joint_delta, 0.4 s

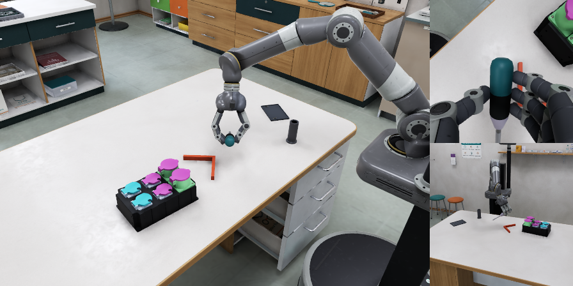R joints -22 41 -2 81 1 80 -52, 592 308 147, -23 29 -93, 78 63 0, 30, tips 0 -29 175, 30 24 177, 0 24 178, -30 24 178. Torso joints 681. Base. Camera -129 1197 915, 55 -61 -57, -74 -67 1

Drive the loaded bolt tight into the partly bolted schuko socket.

R512507525443622555565485t500524492i500487495m500486495r500485495
